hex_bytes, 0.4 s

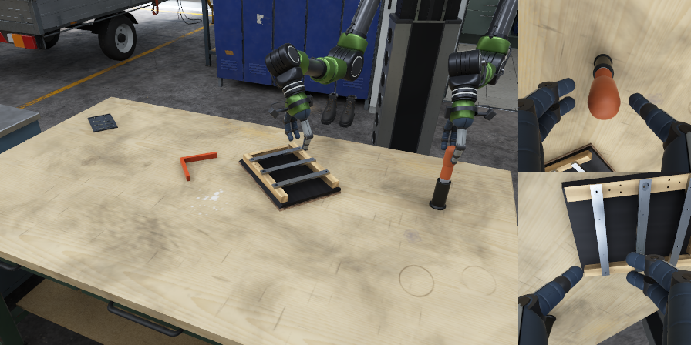R 116 579 1105, 10 99 9, -43 -4 90, 48, tips 0 -33 145, 12 32 146, -12 32 147. L 535 577 1030, 1 100 -2, -16 -2 -99, 60, tips 0 36 147, 12 -41 149, -12 -41 149. Base. Camera 764, 0 53 85, 100 0 0

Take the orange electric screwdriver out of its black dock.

8008008008008008009F7800800800800800800800800800804803A36800800800A2480083A8048008157F880081B7F7800800800
